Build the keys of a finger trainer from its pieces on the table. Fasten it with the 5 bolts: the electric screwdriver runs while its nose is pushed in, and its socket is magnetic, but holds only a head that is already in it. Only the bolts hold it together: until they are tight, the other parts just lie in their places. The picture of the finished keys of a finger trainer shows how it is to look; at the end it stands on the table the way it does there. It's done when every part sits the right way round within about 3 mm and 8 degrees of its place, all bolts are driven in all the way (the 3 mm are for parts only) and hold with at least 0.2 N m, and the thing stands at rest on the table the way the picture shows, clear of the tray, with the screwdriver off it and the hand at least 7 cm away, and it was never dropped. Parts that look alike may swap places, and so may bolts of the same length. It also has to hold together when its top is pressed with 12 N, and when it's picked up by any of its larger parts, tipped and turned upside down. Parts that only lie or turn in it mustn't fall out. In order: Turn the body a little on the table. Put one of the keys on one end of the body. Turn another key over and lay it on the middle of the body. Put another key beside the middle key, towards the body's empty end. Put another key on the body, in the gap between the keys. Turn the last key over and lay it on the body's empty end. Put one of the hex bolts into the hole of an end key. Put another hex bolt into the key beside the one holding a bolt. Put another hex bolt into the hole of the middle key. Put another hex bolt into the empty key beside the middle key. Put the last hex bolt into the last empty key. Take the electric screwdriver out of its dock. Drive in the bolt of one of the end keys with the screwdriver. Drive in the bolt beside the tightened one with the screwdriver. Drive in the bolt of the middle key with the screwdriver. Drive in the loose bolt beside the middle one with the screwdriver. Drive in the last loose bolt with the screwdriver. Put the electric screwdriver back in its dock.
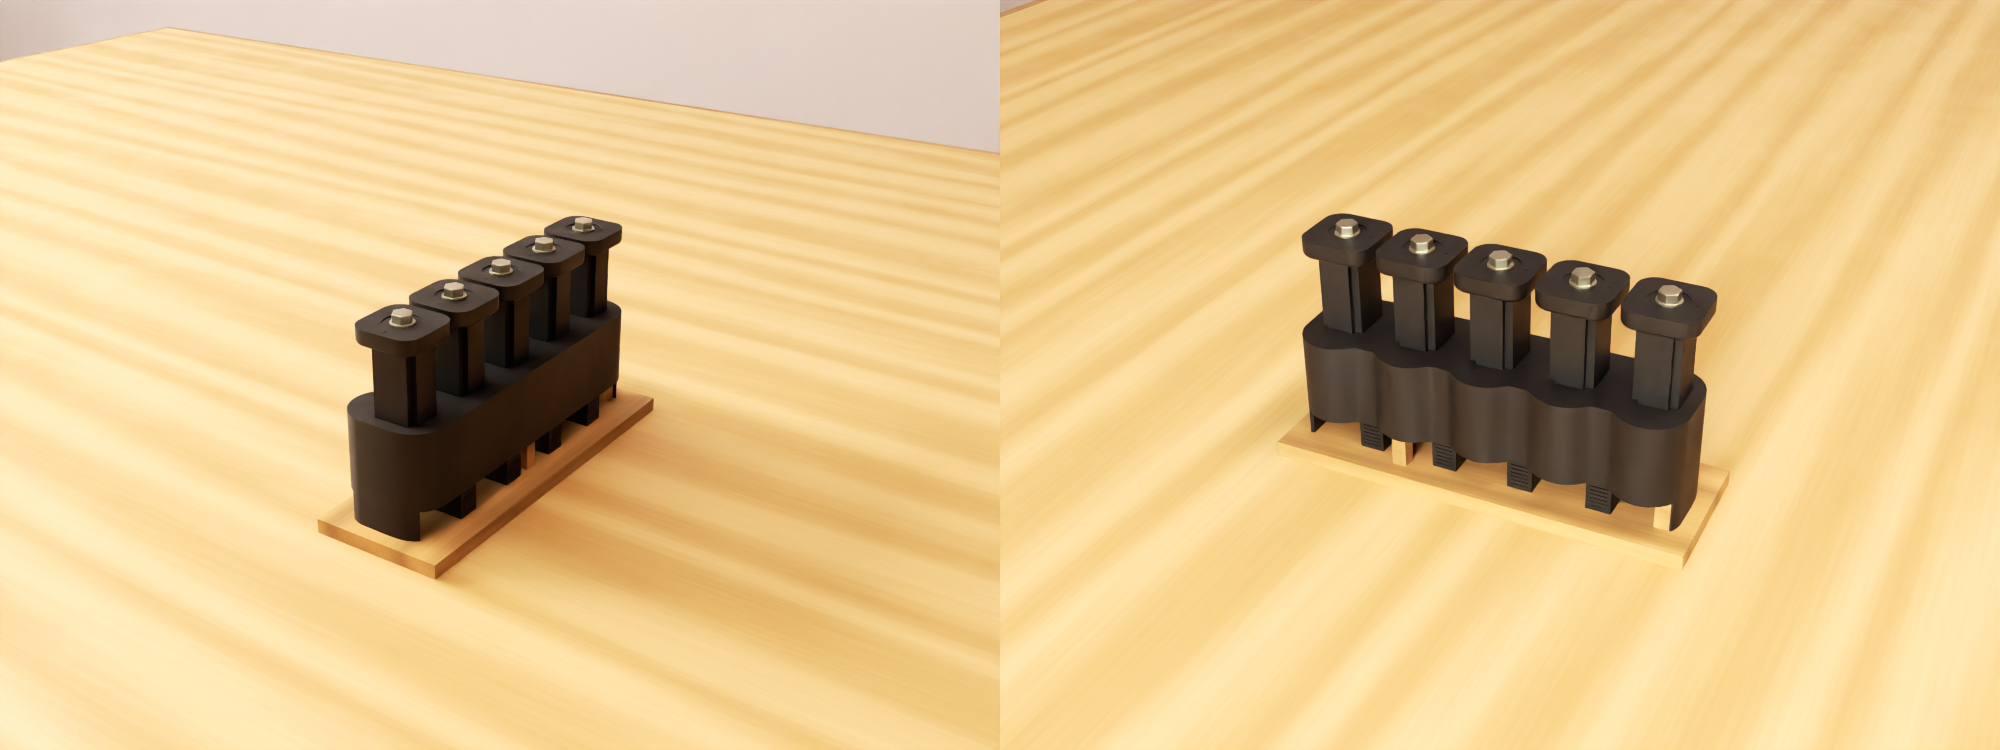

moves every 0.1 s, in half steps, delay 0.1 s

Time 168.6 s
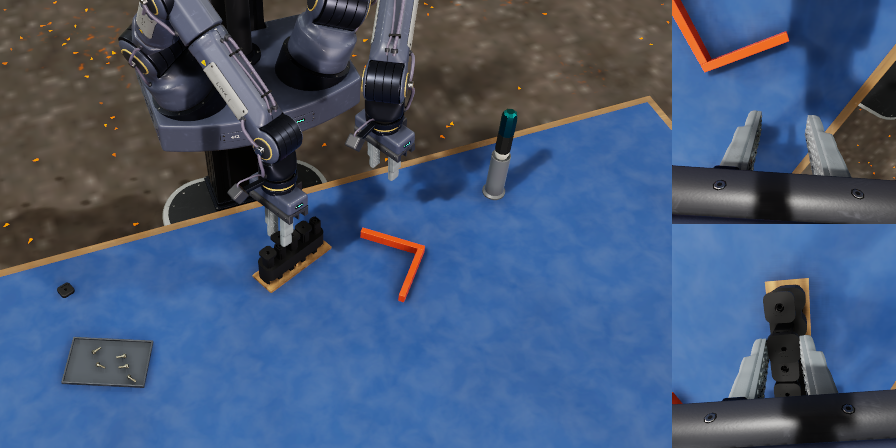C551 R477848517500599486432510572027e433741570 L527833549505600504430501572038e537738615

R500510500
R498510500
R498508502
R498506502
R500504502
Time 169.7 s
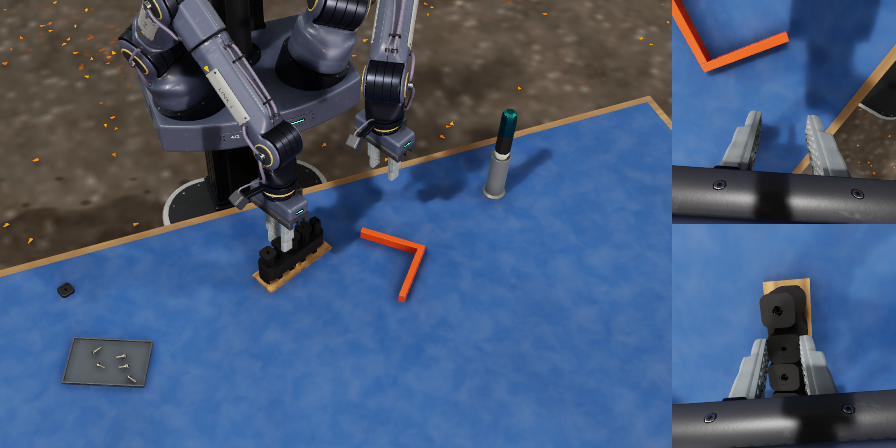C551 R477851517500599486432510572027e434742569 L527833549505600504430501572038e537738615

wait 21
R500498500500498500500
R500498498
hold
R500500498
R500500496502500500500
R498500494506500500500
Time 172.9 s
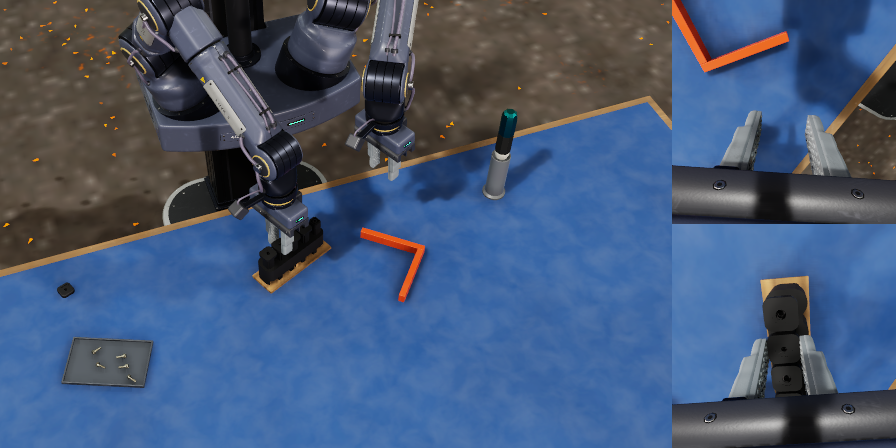C551 R477851516501600497431503572027e433746564 L527833549505600504430501572038e537738615

hold
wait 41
R498500502500500500515
R498500502500500500511
hold
hold
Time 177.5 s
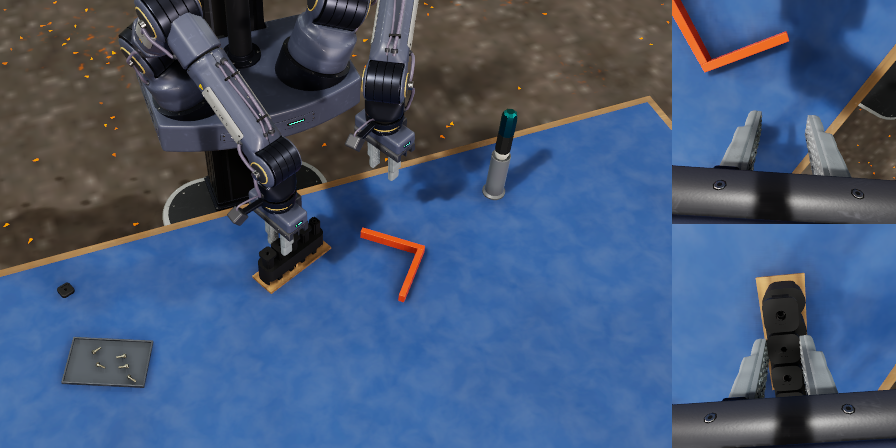C551 R477851516501600501431500572040e432747562 L527833549505600504430501572038e537738615

R500494502
R498484502
R488472501
R462462497500500500514
R433464493500500500506
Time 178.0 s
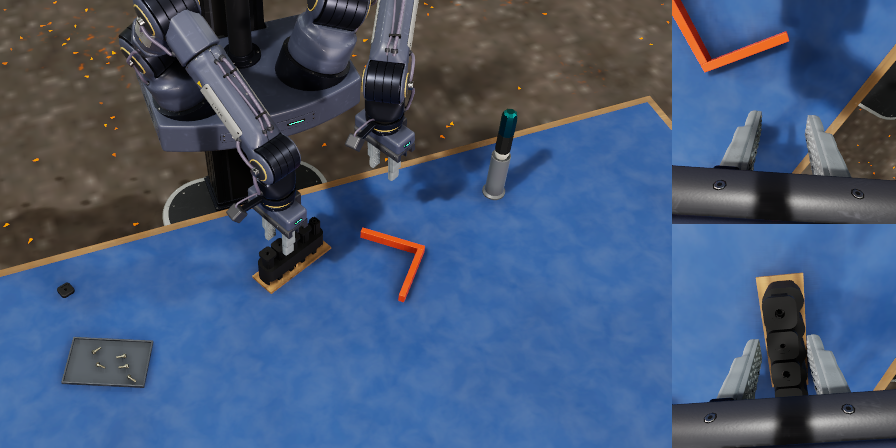C551 R475848516501600501431500572038e429744564 L527833549505600504430501572038e537738615

R407478490
R393492489500498500500
R391502487500496500500
R391508487500494502500
R389512487500492502500
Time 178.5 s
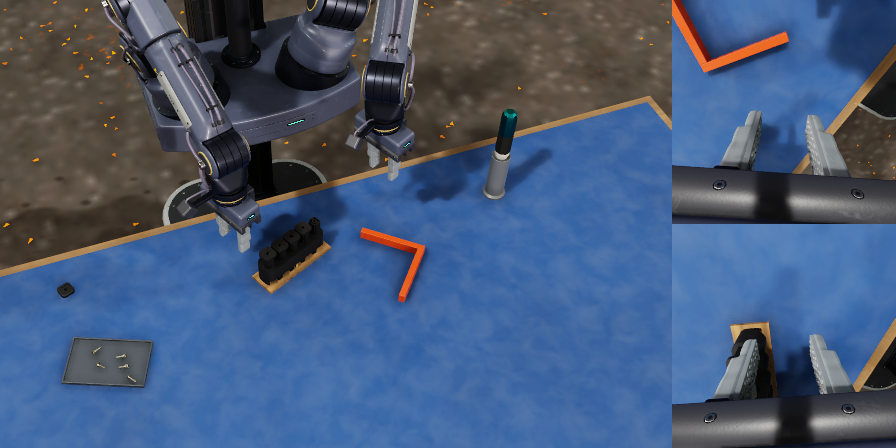C551 R450844513501600501430500571044e414740567 L527833549505600504430501572038e537738615

R389512489500490500500
R391512489500490500500
R393512489500492500500
R391514489500492502500
R391512491500492502500
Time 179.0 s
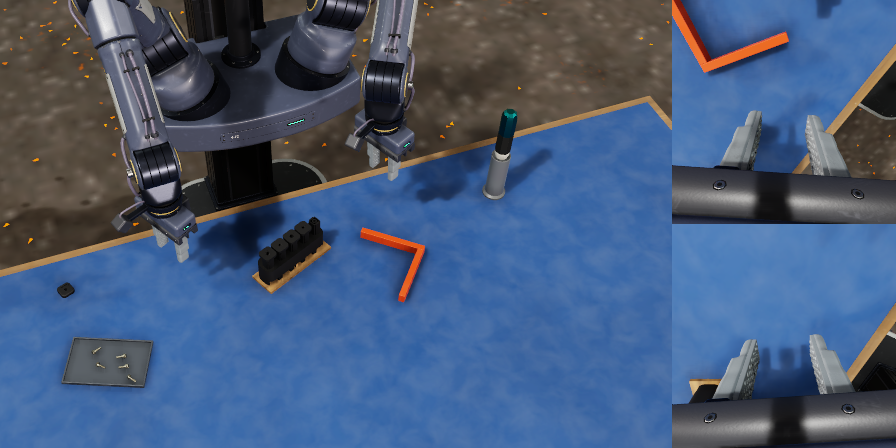C551 R422848510501600502424500565044e401740568 L527833549505600504430501572038e537738615

R391512489500490500500
R391512489498490500500
R391514489498492500500
R393518489500492500500
R393524489500492502500
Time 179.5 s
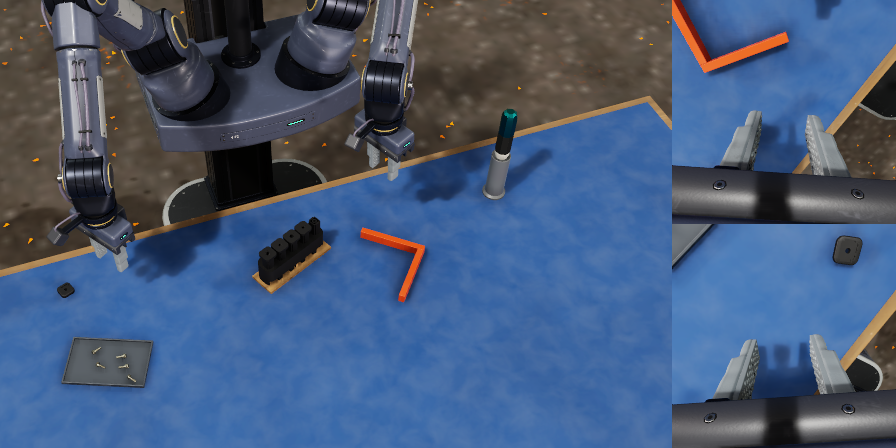C551 R393852506501600501419500559044e390744567 L527833549505600504430501572038e537738615

R403530488500494502500
R427536492
R454538496498498500500
R478532500
R494520500
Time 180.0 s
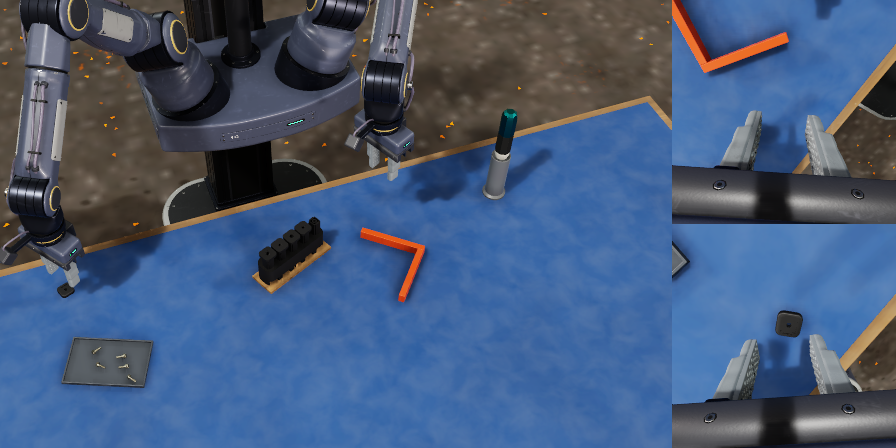C551 R375860504501600502417500555044e384749562 L527833549505600504430501572038e537738615

R502508502
hold
hold
hold
hold
hold
R500498502
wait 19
R500502502500506500500
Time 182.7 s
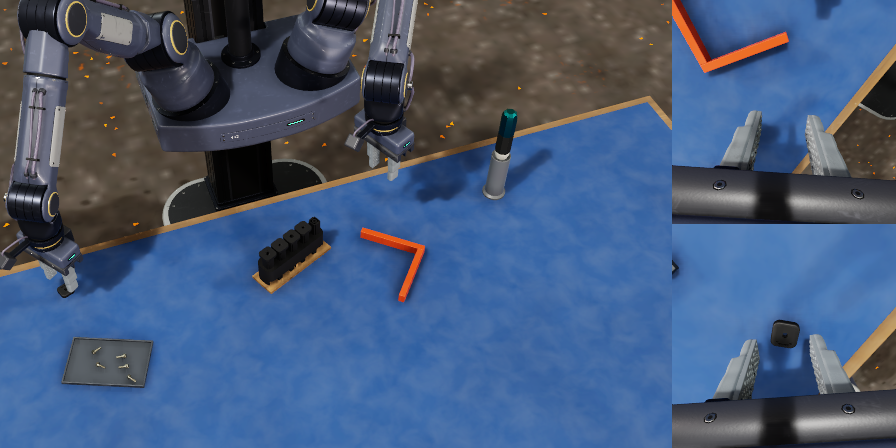C551 R374863504501600501417500555044e384751561 L527833549505600504430501572038e537738615

R500512502500520500500e497510492
R500522504500532500500
R500530504500536500500
R502530504500532500500
R502522502
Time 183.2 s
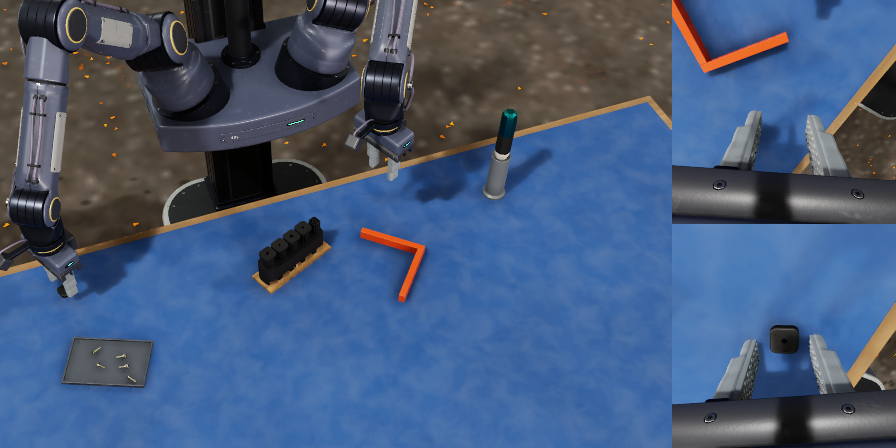C551 R374868504501600501431500572044e385754558 L527833549505600504430501572038e537738615

R502512502500506500500
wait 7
R500498502500500500460
R500498502500500500460
R500498502500500500460
hold
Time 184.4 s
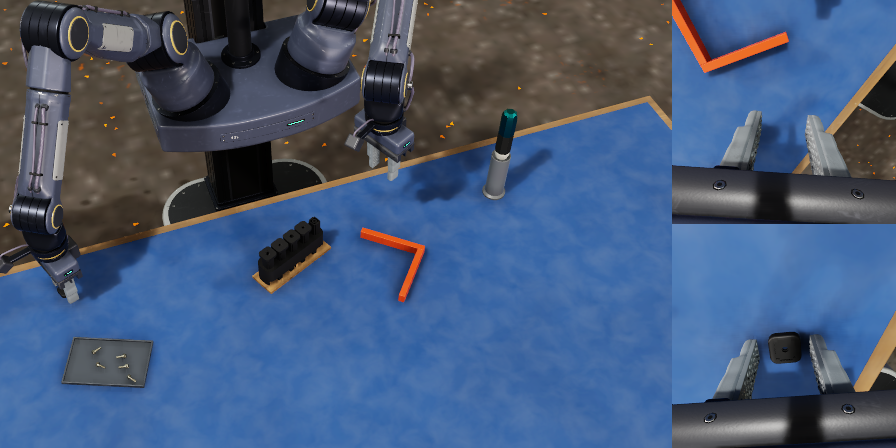C551 R374871504501600502435500576044e385755557 L527833549505600504430501572038e537738615

hold
R500498502500500500467
hold
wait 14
R502494502 L498498502
R502486502 L494500500496500506500
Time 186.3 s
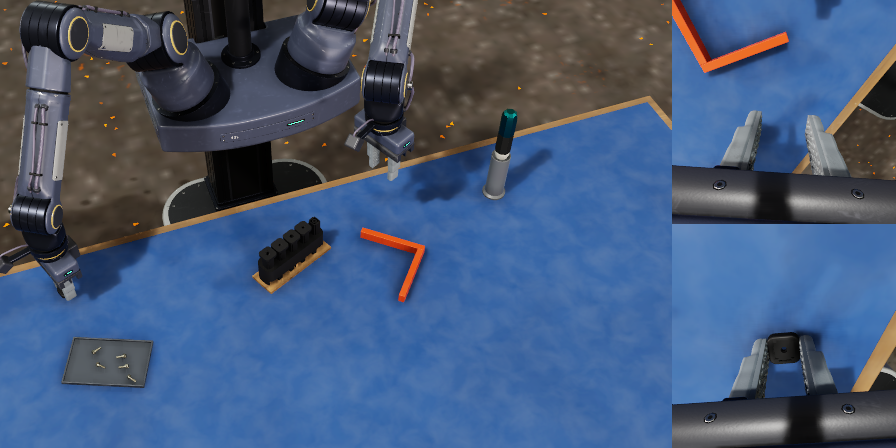C551 R374871504501600502435499576027e385755557 L527833549505600504430501572038e537738615

R506472505 L486500497495498514500
R523456510 L473500494490498525500
R545446516 L461500491487498535504
R570444522502496496500 L449500490484498545500
R586452527505494488500 L445498488482496552500
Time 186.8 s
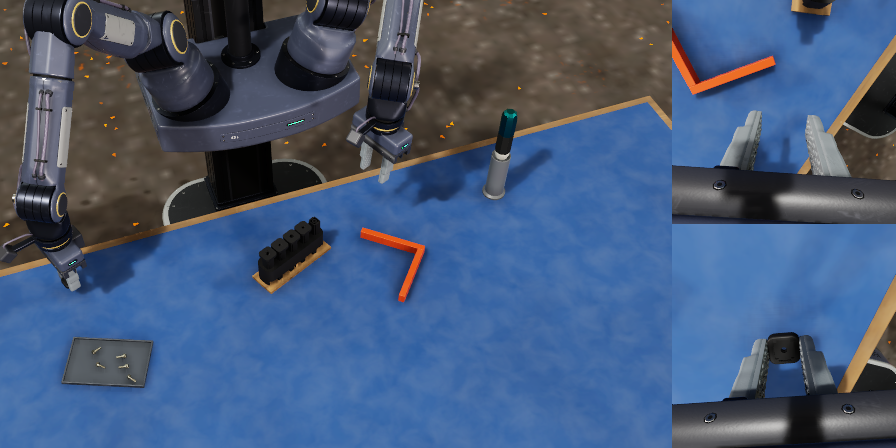C551 R380861506501600501434500575027e388747563 L520833547485599497430492571038e542740618

R597460528508490475500 L443496487480496554500
R603464532511484465500 L443494487480496554500
R609466535512480453500 L443494487480496556500
R611466537512478447500 L443492489480496556500
R611464535511478443500 L445492488480496556500
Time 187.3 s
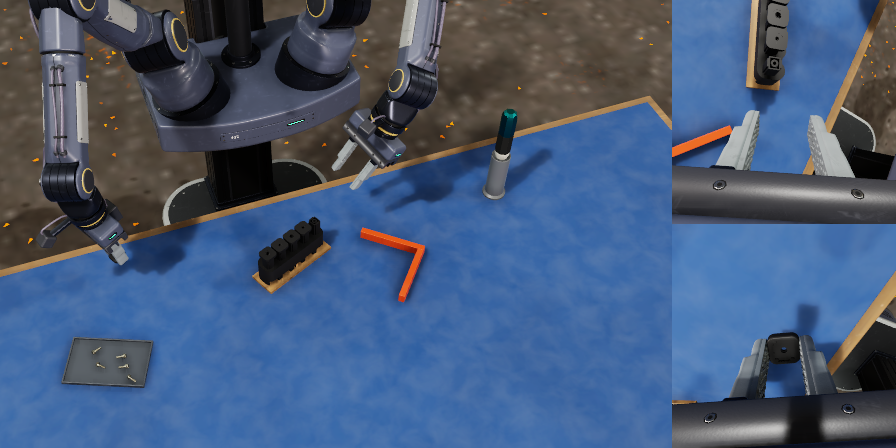C551 R406852514528595511427514567027e386744568 L505833543442579481437471572042e556747620

R609464533509478443500 L445490488482498556500
R609464533507480441500 L447490488482498556500
R607464533505482439500 L451488490482498556500
R605462534503482440500 L453488490482498556500
R605460534501484438500 L453488490482498556500
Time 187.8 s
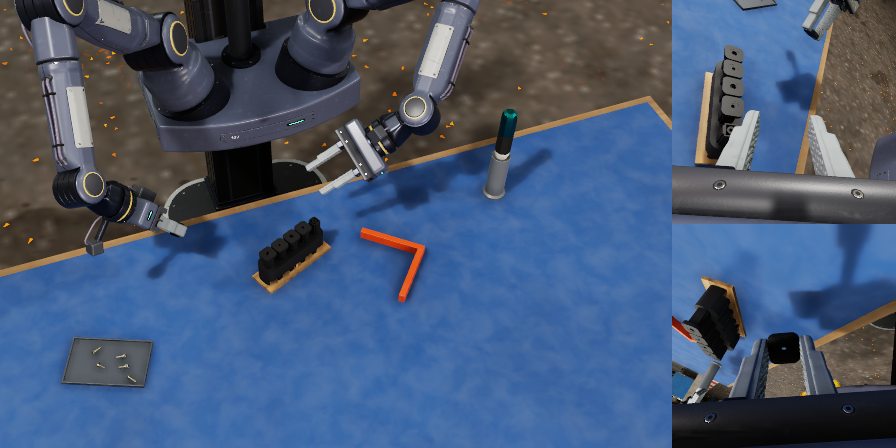C551 R435843522567569526431546556027e381750564 L491830540413539470454455576042e574771617

R605460534499486438500 L459488491484498549500
R601460534499490440500e475550466 L472488496487498537500
R603460536499492438500 L480492498490498527500
R595462532497494440500 L488496499495500516500
R580468528498496448500 L494498500
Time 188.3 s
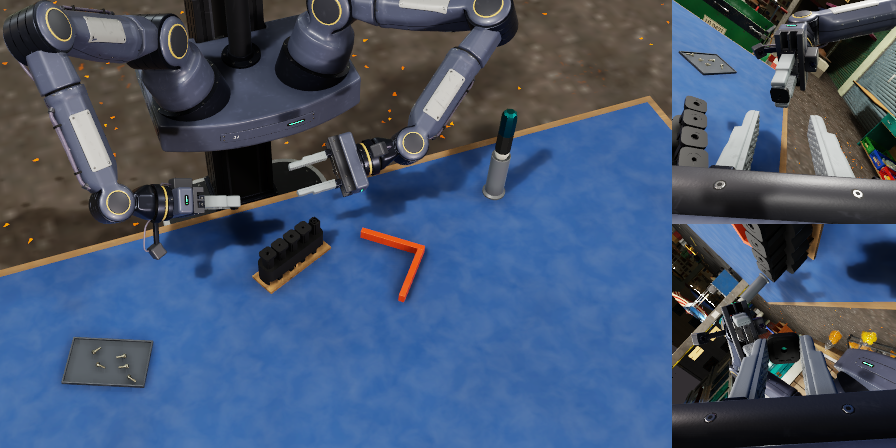C551 R462833531590526534460577549027e376763555 L483828538406503466469451581042e582796615

R562476521497498458500
R539486515498500470500
R523492508499500482500
R508496503499500492500
R502498504500500498500
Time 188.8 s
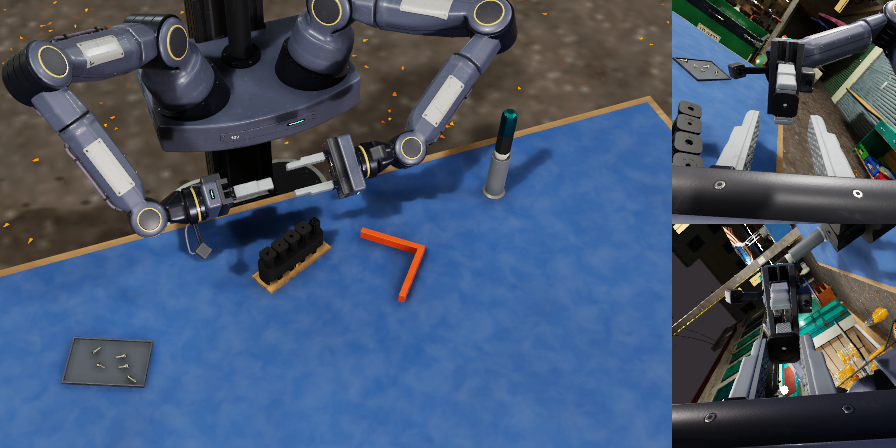C551 R475828535593500536483587547027e374773549 L482828538406501466470450581042e582797615

hold
hold
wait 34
L498498500
L482498495
L465498491
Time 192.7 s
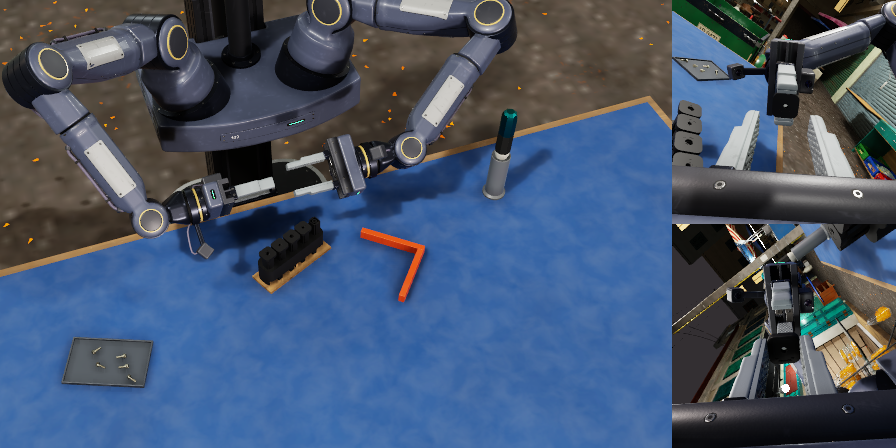C551 R475828535593499536483587547027e374773549 L482828538406501467470450581042e582797614

L469498492
hold
R500498502
hold
hold
hold
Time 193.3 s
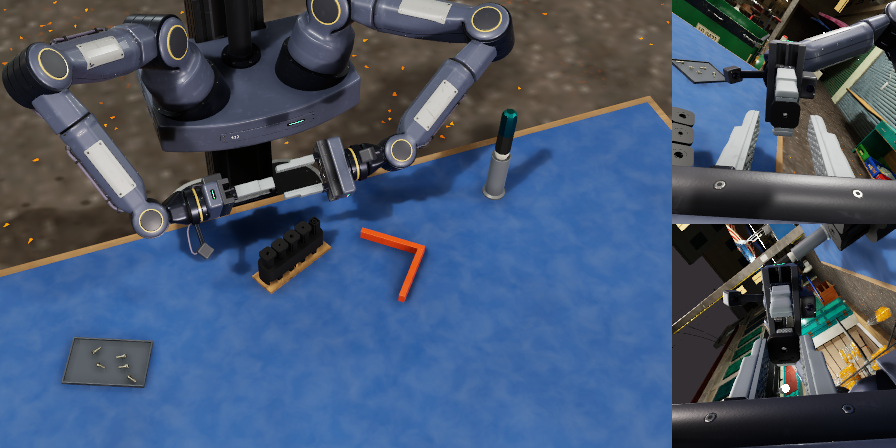C551 R475828535593499536483587547027e374773549 L478828536406501466470450581042e581798611

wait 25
L494498500
L482498497
L473496494
L475498494
L486498497
hold
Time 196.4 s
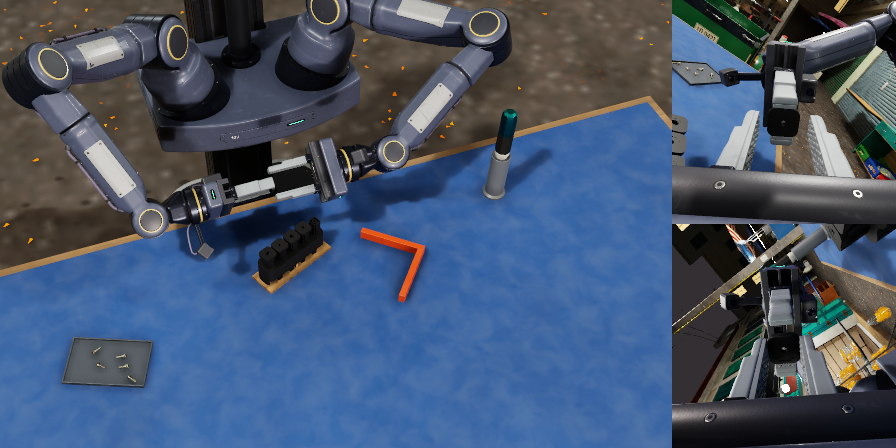C551 R475828535593499536483587547027e374773549 L473827535406501467470450581042e579800608

L498498502
L498498502500500500460
L498498502500500500460
L500498502498500500460
L500498502498500500467
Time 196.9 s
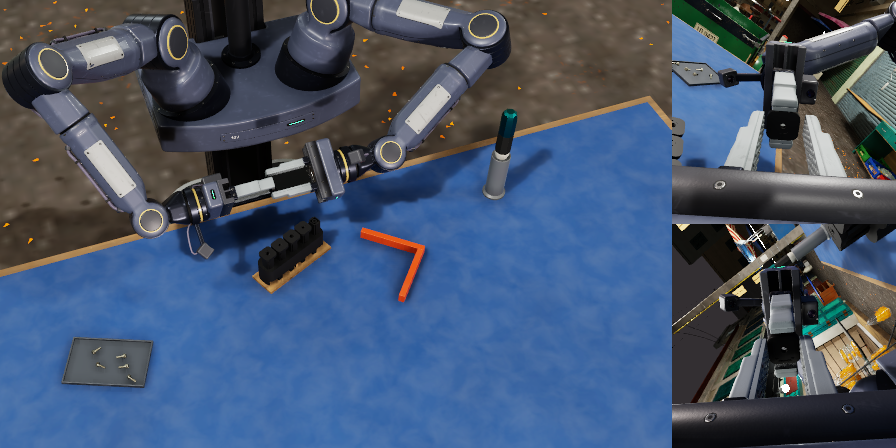C551 R475828535593499536483587547027e374773549 L472827535406501466470450581027e579800608

hold
L500498502500500500500
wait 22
R500500502500500500516
hold
hold
hold
R498498502
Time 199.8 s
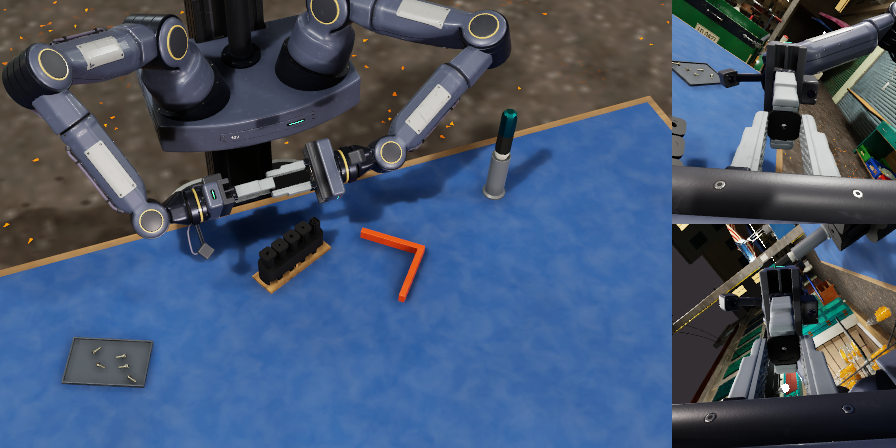C551 R475828535593499536483587547042e374773549 L473827535406501466470450582027e579800608

hold
R496498500
R475498492
R450498482 L502498504
R442500481 L504498504
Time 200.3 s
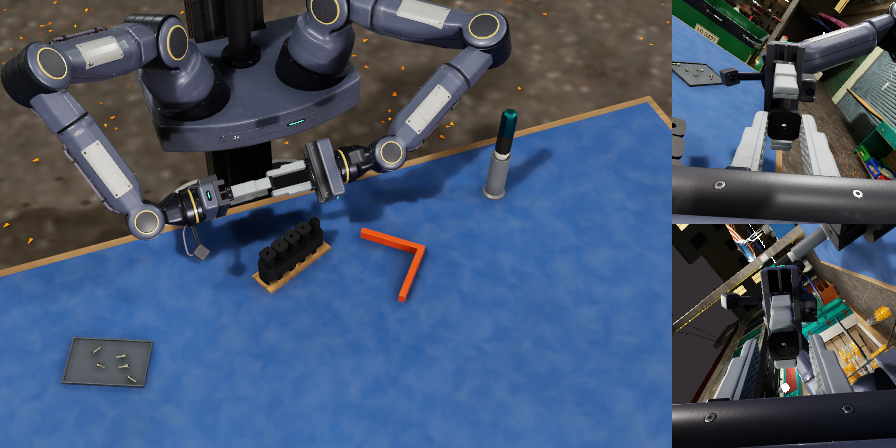C551 R470828533593499536483587547043e373772550 L473827535406501466470450582027e579800608

R449500484 L508498505
R469500492 L510500503506500500500
R488498497 L510500505512498499500
L510502505524498496500
L512504505538498495500
